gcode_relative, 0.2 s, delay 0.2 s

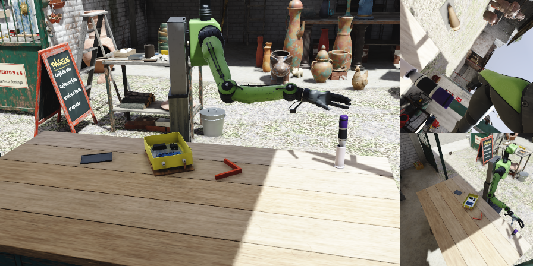R 609 -613 1028, 50 -86 -9, 86 50 -8, 96, tips 15 -13 123, 21 102 125, 4 106 125, -12 107 122. Base. Camera 37 -2309 1590, -2 93 -37, 100 0 -3

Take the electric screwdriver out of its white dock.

G91 G1 X-0.3 Y-0.2 Z-26.4
